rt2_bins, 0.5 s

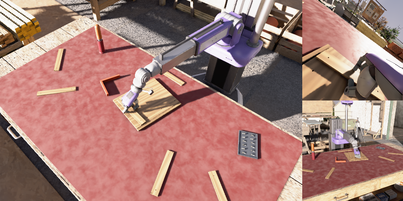R 885 -93 11, 1 6 -100, 99 -17 0, 9, tips 17 26 105, 18 68 105, 7 32 73, -8 29 66, -17 31 59. Base. Camera 1408 528 1092, -47 -42 -77, -66 75 0

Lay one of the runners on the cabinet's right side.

0 125 128 128 128 128 128 255 128 129 128 128 128 128 128 128 127 129 128 127 128 128 128 128 128 128
